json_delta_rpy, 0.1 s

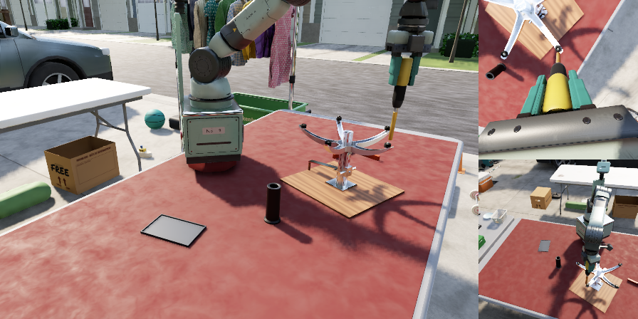R 462 -420 384, 0 0 -100, 99 -17 0, 34. Camera -134 -1239 548, 18 90 -40, 98 -19 1

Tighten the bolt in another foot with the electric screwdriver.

{"arm": {"grip": 0.00}}
